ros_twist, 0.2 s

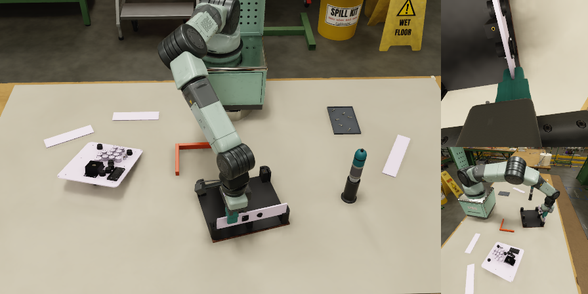R 596 -9 88, 1 -3 -100, 97 26 0, 3. Camera 1419 -57 1168, -71 2 -70, 2 100 0

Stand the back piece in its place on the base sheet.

twist: {linear: {x: -0.004, y: 0.000, z: -0.005}, angular: {x: 0.00, y: 0.01, z: -0.02}}
gripper: {position: 0.000}
